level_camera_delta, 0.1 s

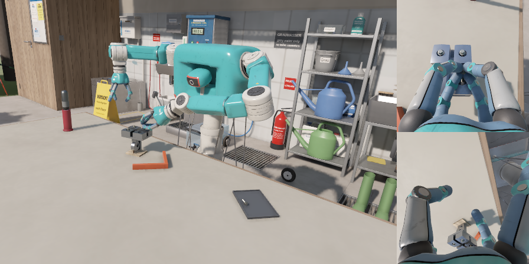R -361 291 1346, 1 100 0, 96 -1 -29, 46, tips 0 -30 123, 96 0 109, 0 30 123, -96 0 109. L -204 342 1121, -80 51 32, -8 -61 79, 6, tips 0 10 122, 9 0 123, 0 -10 123, -10 0 123. Base. Camera 470, 2 31 95, 100 -6 0

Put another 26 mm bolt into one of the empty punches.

R500500500500500500499t500500500i499500501m500500500r500500500 L500502500500500500494t500496498i494503497m499505498r507503496 B500500500
